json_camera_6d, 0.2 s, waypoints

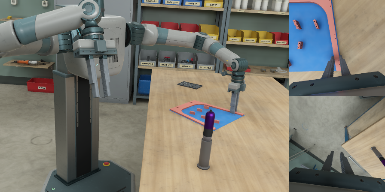R -133 -8 978, 15 99 -5, 80 -9 60, 27. L 493 80 1745, -3 95 32, 59 -24 77, 21. Base. Camera 632, 6 -94 -33
{"right": {"position": [-0.133, -0.008, 0.978], "rotation": [-0.585, 0.133, 0.800, 0.797, -0.089, 0.597], "gripper": 0.027}, "left": {"position": [0.493, 0.080, 1.745], "rotation": [-0.804, -0.213, 0.556, 0.594, -0.243, 0.767], "gripper": 0.021}, "base": [0.000, 0.000, 0.000]}

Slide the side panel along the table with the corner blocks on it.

{"right": {"position": [-0.134, -0.008, 0.978], "rotation": [-0.585, 0.133, 0.800, 0.797, -0.089, 0.597], "gripper": 0.027}, "left": {"position": [0.462, 0.078, 1.746], "rotation": [-0.798, -0.243, 0.551, 0.599, -0.226, 0.768], "gripper": 0.000}, "base": [0.000, 0.000, 0.000]}
